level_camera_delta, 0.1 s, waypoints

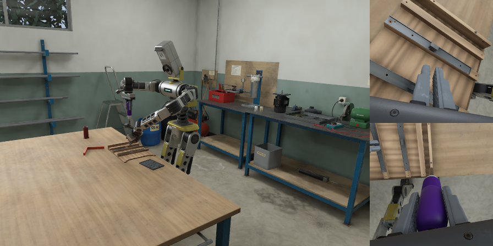R -421 405 1986, 0 100 0, -71 0 70, 34. L -376 623 1807, -40 74 54, 61 -22 76, 7. Base. Camera 708, 1 25 97, 100 -3 0

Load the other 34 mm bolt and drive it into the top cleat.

R500497500500501500490 L576505407495444451503 B500500500
